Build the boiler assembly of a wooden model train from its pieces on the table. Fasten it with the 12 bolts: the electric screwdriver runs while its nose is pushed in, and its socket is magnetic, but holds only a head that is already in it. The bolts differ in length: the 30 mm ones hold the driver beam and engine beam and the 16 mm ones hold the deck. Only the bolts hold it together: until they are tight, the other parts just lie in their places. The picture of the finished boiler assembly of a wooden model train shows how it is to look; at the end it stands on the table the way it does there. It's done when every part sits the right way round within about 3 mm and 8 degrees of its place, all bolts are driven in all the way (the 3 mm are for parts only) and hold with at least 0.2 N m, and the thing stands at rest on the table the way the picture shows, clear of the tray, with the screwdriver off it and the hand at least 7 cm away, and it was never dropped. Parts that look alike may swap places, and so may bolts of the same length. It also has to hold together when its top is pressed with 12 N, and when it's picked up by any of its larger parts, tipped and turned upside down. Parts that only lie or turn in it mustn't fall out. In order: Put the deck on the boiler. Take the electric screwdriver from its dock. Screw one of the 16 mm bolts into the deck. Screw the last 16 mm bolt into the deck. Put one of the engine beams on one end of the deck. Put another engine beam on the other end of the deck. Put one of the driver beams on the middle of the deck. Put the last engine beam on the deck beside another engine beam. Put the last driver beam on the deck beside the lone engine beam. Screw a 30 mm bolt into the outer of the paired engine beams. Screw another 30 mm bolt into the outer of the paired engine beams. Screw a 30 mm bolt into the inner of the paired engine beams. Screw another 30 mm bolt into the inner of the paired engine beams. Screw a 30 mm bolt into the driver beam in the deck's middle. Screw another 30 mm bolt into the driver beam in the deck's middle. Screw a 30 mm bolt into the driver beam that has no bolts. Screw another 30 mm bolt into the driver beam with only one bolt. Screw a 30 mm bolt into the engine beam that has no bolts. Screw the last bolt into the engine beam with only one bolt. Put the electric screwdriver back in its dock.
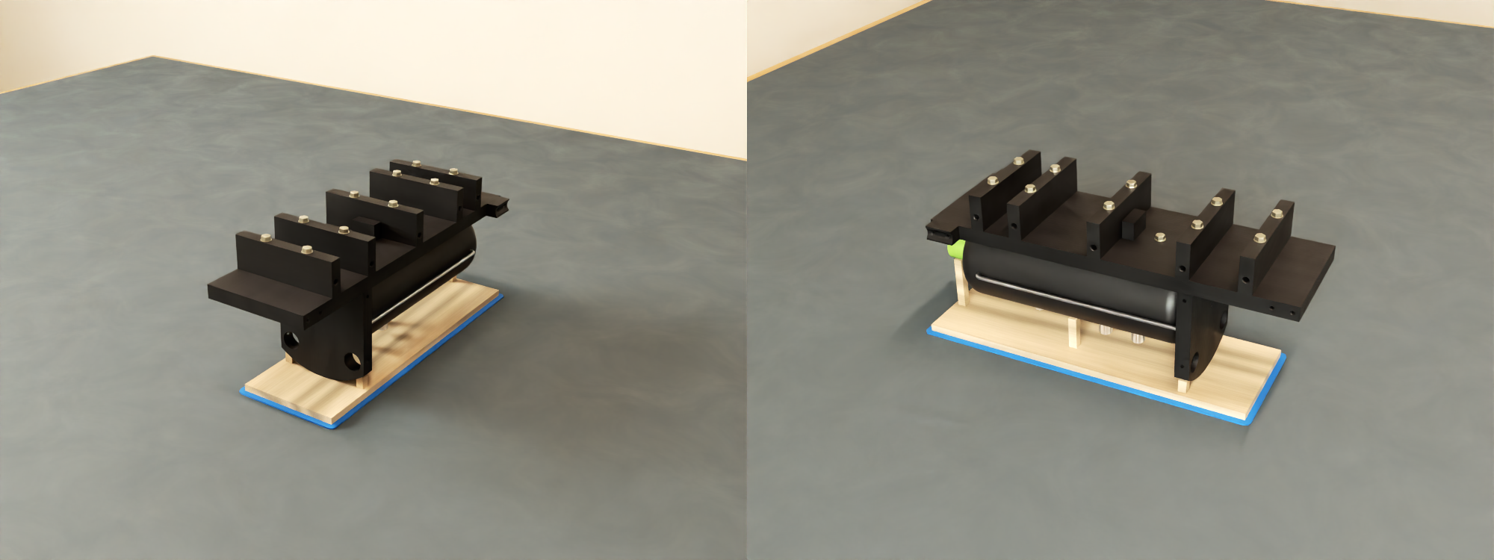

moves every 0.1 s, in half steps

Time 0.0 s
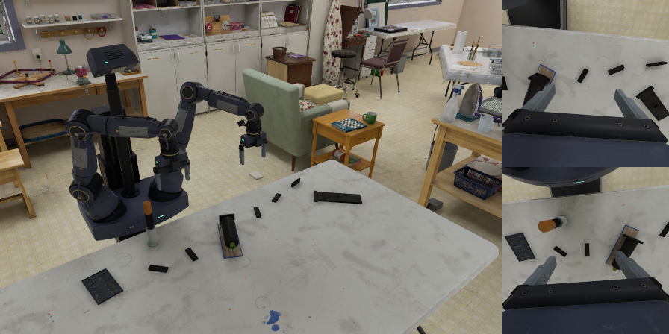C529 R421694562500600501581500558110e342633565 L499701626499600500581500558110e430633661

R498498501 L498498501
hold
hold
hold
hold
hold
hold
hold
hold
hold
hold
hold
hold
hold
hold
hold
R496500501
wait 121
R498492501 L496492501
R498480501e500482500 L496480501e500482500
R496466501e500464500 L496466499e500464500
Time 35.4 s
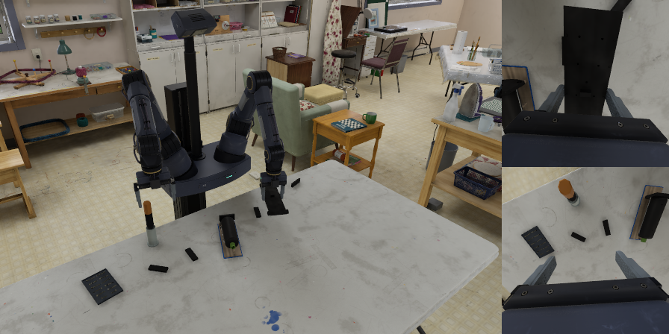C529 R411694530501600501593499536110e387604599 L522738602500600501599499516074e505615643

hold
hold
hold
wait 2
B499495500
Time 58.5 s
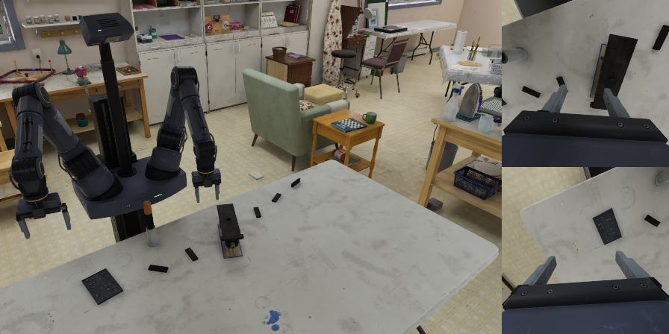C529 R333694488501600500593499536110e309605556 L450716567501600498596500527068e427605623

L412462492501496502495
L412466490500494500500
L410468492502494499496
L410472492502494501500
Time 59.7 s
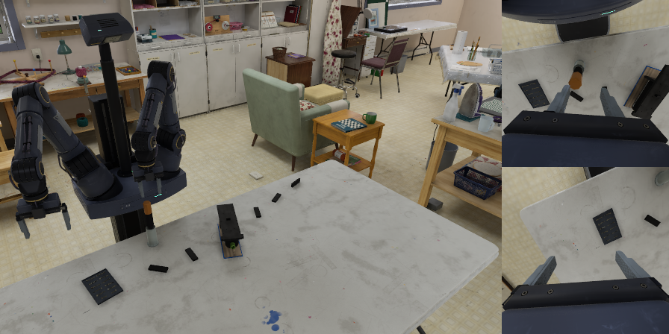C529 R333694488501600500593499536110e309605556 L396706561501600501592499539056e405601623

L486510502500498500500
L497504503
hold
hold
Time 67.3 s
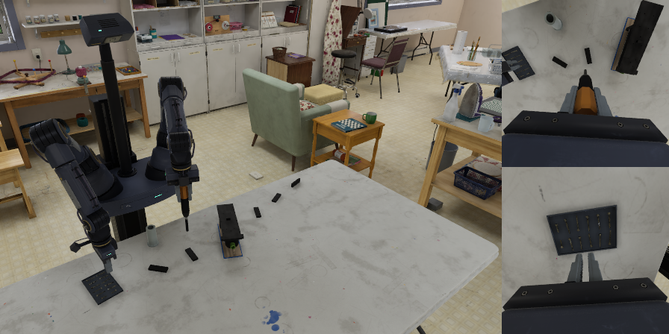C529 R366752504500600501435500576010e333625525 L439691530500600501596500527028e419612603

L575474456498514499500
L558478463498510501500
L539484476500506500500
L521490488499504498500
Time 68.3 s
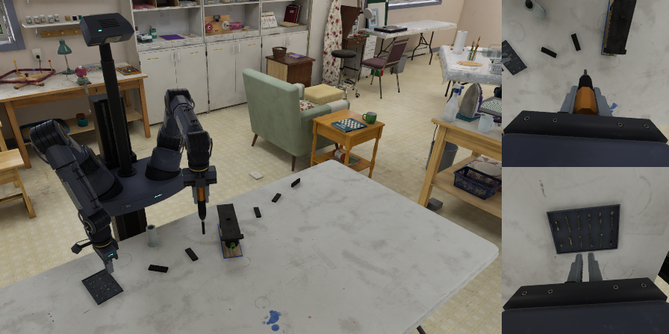C529 R366753504501600500433500574010e333626525 L453686521500600501598500519028e426619594

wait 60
R501498502500502500500
R501494502500508500500
R500492500500518500500
R499488498500534500500
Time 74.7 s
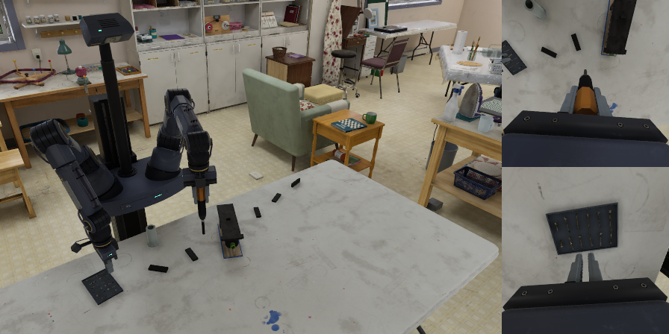C529 R366753504501600501438500579010e334625525 L453686521500600501598500519028e426619594

R499486496500548500500
R501486496498558501500
R502488493498562501500
R502492491500564500500
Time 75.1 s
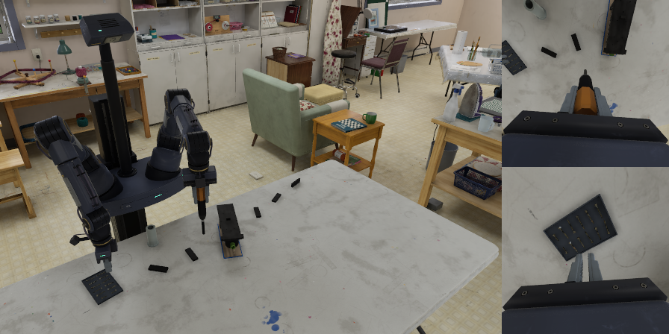C529 R366750503500600500475500597010e336623528 L453686521500600501598500519028e426619594

R502494491500568500500
R501496489500568500500
R501498489500568500500
R501502487500568500500
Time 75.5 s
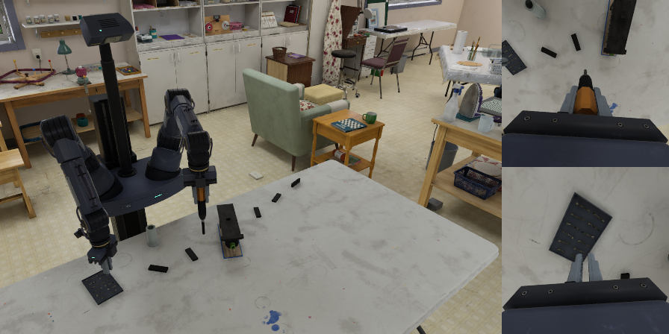C529 R367749500500600500528500596010e340623530 L453686521500600501598500519028e426619594

R501502487500568500500
R501502489500568500500
R501502487500570500500
R501504487500568500500
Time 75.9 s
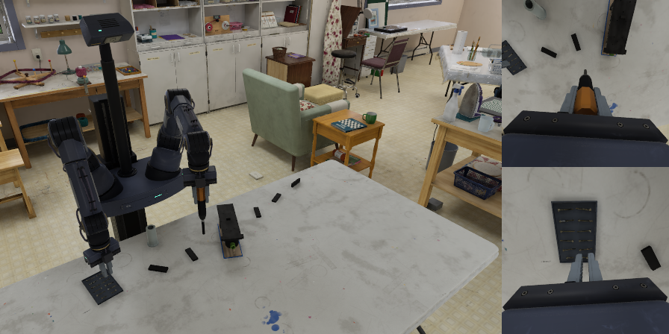C529 R367750497500600500573500568010e346624530 L453686521500600501598500519028e426619594

R501506487500568500500
R502506487500570500500
R501508487500570500500
R501508487500568500500
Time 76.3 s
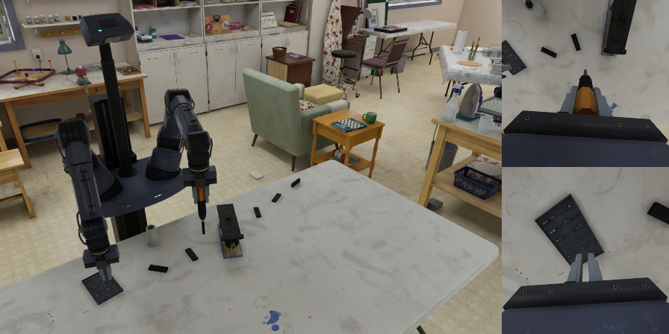C529 R367752494500600500598500522010e351626531 L453686521500600501598500519028e426619594

R501510487500568500500
R501512489498568501500e536518502
R501512489498568501500
R500514492500566500500
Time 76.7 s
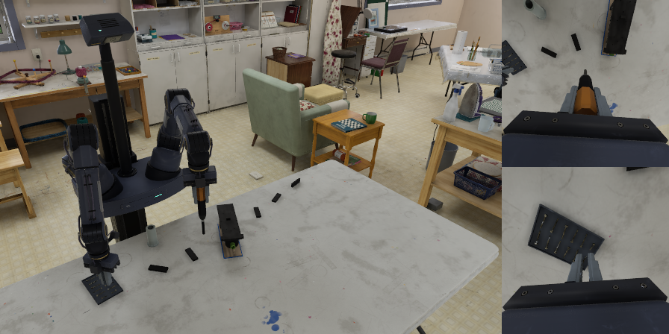C529 R368755491500600500595500469010e358630531 L453686521500600501598500519028e426619594

R500516494500562500500
R501518496500556500500
R499516498500546500500
R499510498498532501500
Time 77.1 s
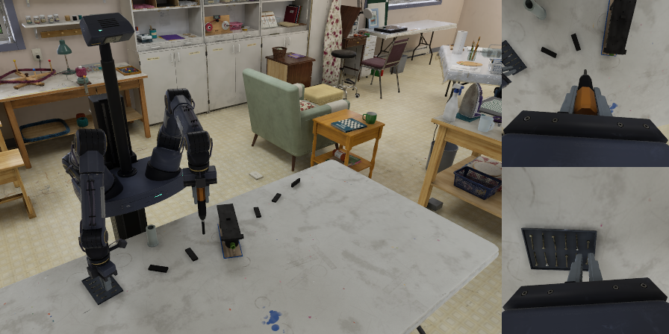C529 R368759489500600501574500432010e363634531 L453686521500600501598500519028e426619594

R500504500498518501500
hold
hold
hold
hold
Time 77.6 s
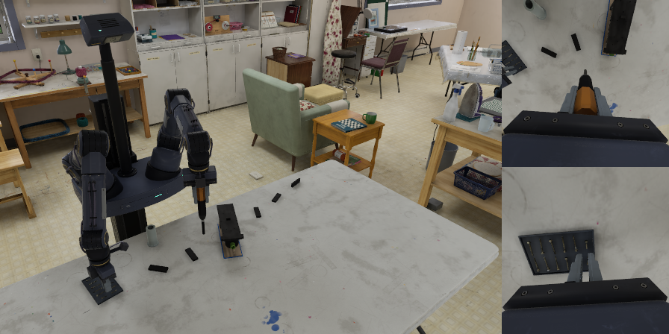C529 R368760489500600500568500427010e364635531 L453686521500600501598500519028e426619594

hold
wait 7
R501502502499500498500
R503508503494500493500
R508512506491500490500
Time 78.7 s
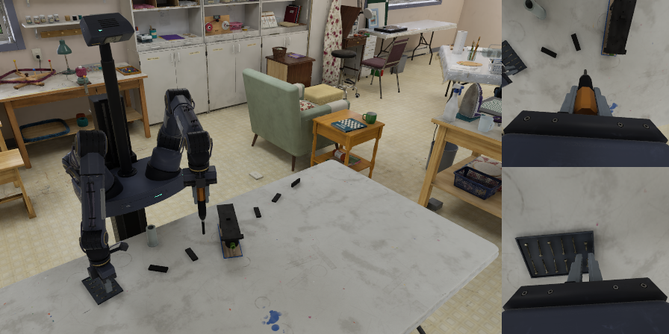C529 R369761489503600497568496427010e363635530 L453686521500600501598500519028e426619594

R510516507488502489500
R510518506489502491500
R505514505
R501508504498500499500
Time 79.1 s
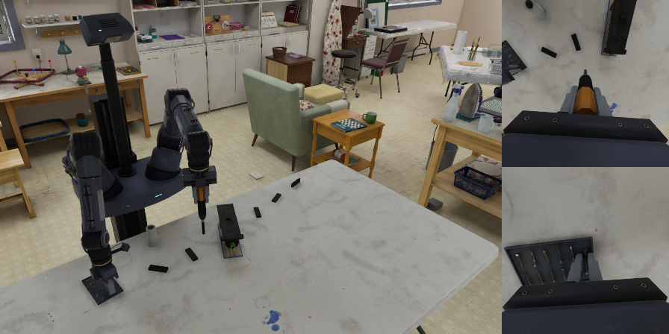C529 R370765490508599491567488427010e360635528 L453686521500600501598500519028e426619594

R499506502
R499504502
R499502502
R497500505
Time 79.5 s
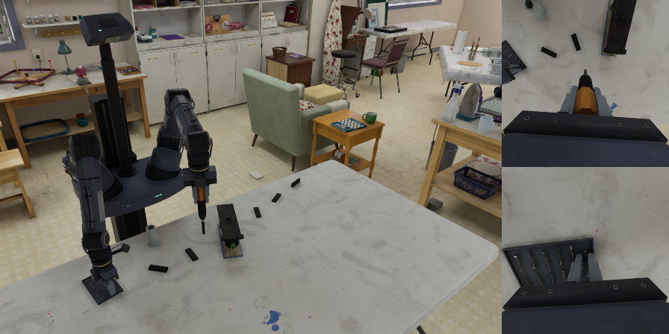C529 R370766490508599491567488427010e360636527 L453686521500600501598500519028e426619594

R495500505
R497500505
R499500504505500503500
R499502504509500508500
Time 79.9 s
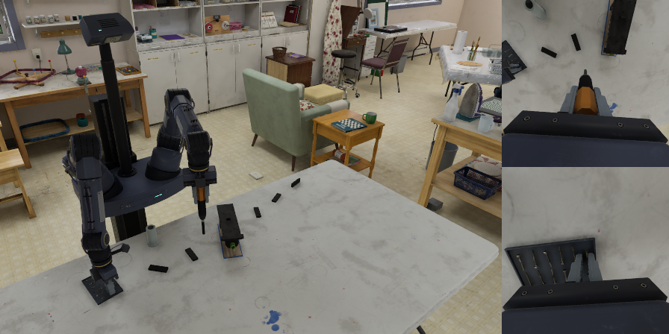C529 R370766491507600493567491426009e360636527 L453686521500600501598500519028e426619594

R501502502512500511500
R501500502511500509500
R501500502506500507500
hold
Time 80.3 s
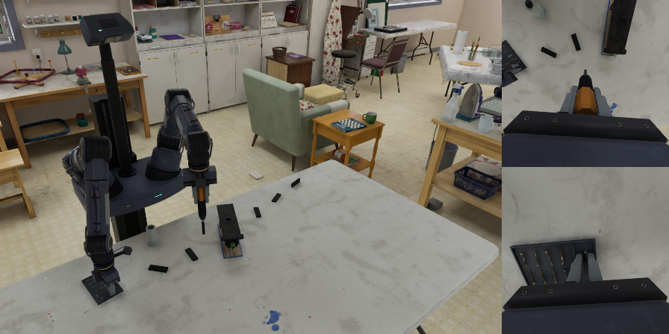C529 R370766491500600500568500426010e366639529 L453686521500600501598500519028e426619594

R500500500
R498500501500500500500
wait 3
R498500501500500500490
hold
hold
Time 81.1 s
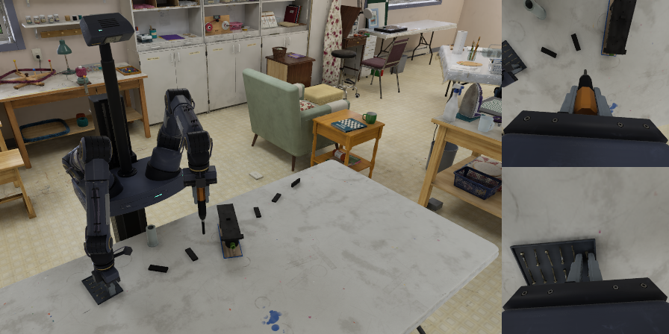C529 R370766491500600500568500426009e366639529 L453686521500600501598500519028e426619594

hold
R501500502
hold
hold
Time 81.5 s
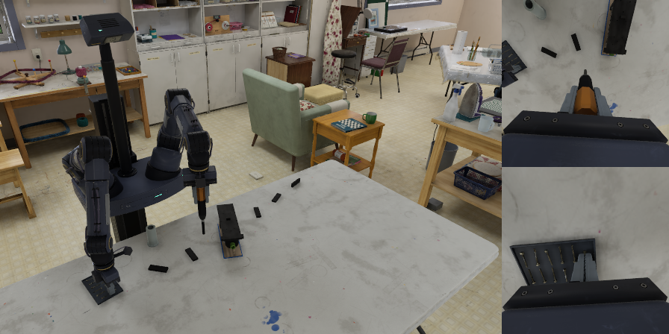C529 R370766490500600500568500426001e367639529 L453686521500600501598500519028e426619594

hold
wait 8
R499498502
R501492504
R510484506500502494500 L501498504
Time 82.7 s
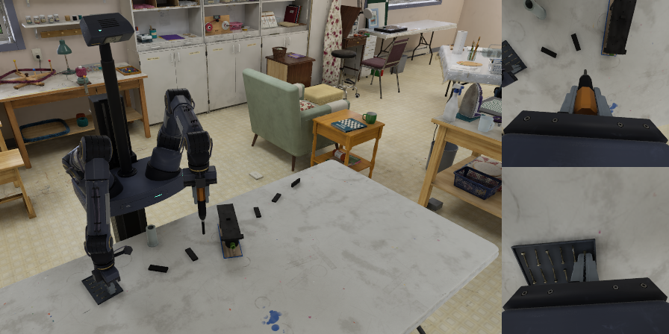C529 R370765491501600500568500426002e367639529 L453686521500600501598500519028e426619594

R524476510502504487500
R546472516504508478500 L499502504
R570472526508512469500 L499508502
R584472532511516459500e448484479 L499510502
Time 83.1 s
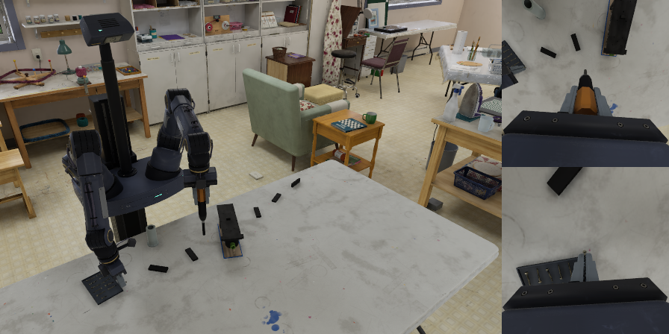C529 R382760495520598504561491421002e360634528 L453688521500600501598500519028e426619594

R591470534514518454500 L499510502
R595468533514516454500 L501508502
R597466533516516454500 L501504502
R597464535518516453500
